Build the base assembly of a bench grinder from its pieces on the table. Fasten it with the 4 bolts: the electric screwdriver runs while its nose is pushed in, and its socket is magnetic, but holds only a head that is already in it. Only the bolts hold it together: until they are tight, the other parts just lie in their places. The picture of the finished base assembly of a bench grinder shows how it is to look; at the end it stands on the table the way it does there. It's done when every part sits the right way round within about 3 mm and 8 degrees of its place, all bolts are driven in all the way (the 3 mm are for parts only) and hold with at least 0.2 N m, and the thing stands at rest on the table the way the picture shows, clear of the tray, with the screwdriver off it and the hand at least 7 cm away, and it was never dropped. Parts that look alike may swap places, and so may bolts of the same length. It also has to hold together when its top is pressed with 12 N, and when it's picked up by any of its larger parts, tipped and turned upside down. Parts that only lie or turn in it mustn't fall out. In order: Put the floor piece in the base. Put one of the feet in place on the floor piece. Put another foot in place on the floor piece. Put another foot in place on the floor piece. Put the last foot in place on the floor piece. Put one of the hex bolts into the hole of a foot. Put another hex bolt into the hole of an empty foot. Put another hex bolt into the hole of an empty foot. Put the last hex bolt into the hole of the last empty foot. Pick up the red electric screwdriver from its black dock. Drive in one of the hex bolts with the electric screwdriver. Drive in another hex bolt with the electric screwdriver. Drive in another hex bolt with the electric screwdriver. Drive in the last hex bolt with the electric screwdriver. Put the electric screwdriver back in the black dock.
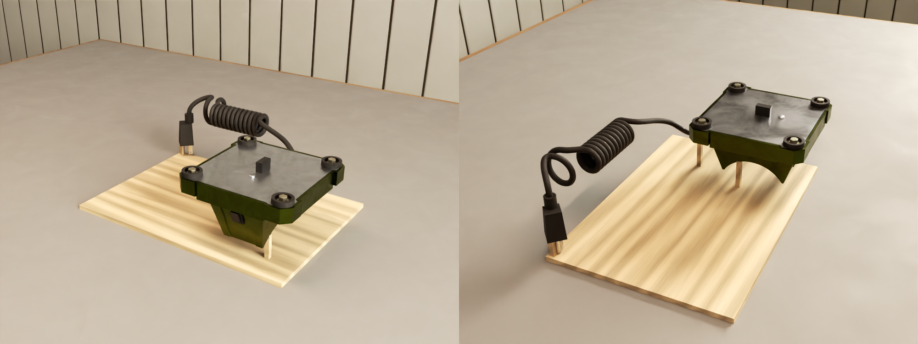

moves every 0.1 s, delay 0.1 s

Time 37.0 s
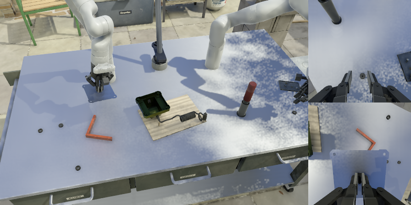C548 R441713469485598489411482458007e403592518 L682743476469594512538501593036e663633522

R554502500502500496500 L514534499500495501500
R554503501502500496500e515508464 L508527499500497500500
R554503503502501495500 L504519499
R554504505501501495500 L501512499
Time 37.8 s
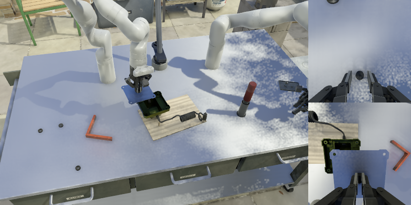C548 R486718474496600495409494460007e422599490 L687756475467594511533501594036e669642520

R529515509501500497500 L500500500
R520515508
R510513506500500498500
R503509504
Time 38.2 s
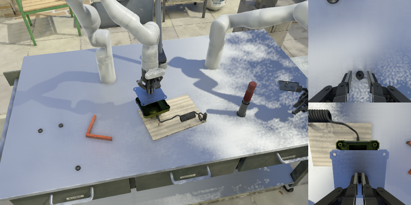C548 R495724477499600496409497459007e429602484 L687756475467594511533501594036e669642520

R499505500e499503496
R499501499
hold
hold
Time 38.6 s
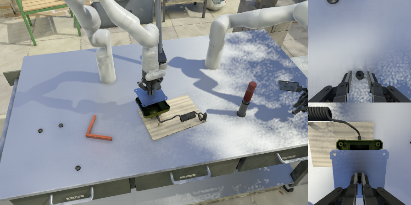C548 R495726477500600495409498459007e429603483 L687756475467594511533501594036e669642520

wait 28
R502501496
R504504492498500500500
R506508489496501499500
R506510488494501498500
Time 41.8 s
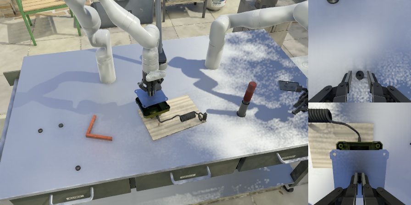C548 R496727475500600494409497460007e431603482 L687756475467594511533501594036e669642520

R504513491494500498500
R501514497493500497500
R500511500
R500506501497499498500
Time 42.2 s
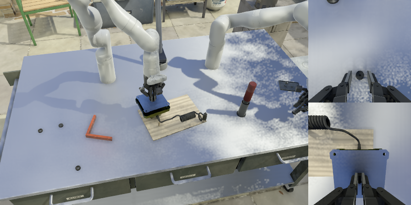C548 R498733472502599485408496461007e434602484 L687756475467594511533501594036e669642520

R500504501
R500503501500500500500
R499502501
R499502502
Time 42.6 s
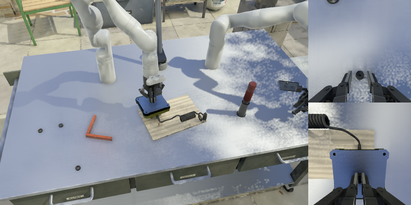C548 R498735472504599484408497460007e435603484 L687756475467594511533501594036e669642520

R498501502
R498502502501500501500
R497503501503500501500
R497503500504500502500
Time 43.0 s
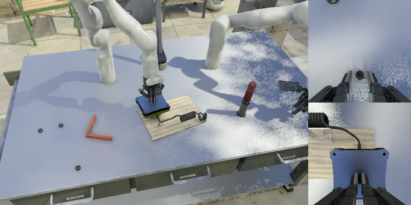C548 R498736473503599485408497460007e435603482 L687756475467594511533501594036e669642520

R498503500503500502500
R499502501502500502500
R500502502502500501500
R502502502
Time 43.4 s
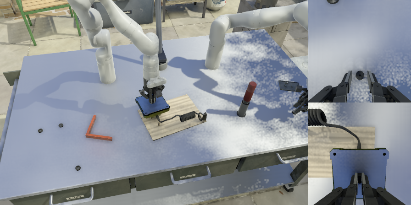C548 R497736472501599489408497460007e435605479 L686756475467594511533501594036e669642520

R502503502502500501500
R502502502502499501500
R501502502502499500500
R500502501
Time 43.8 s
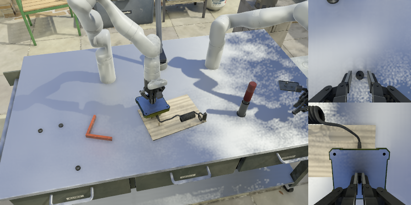C548 R498737473500600492408496460007e435607477 L687756475467594511533501594036e669642520

R499502501501500499500
R498502501
R498502500501501500500
hold
